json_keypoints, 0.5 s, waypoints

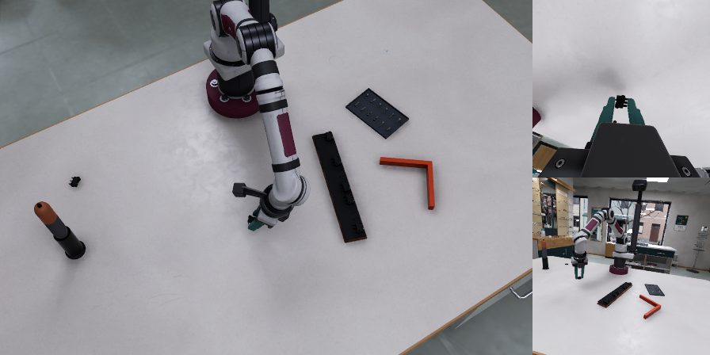R 398 -167 68, -31 -18 -93, 66 -74 -8, 23. Camera 888 -409 1184, -44 25 -86, 50 86 -1
{"arm": {"points": [436.2, -145.8, 179.4, 384.1, -151.3, 69.3, 412.7, -183.3, 65.8]}}

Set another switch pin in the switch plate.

{"arm": {"points": [489.9, -52.4, 176.9, 444.3, -31.0, 66.0, 452.2, -72.0, 62.7]}}
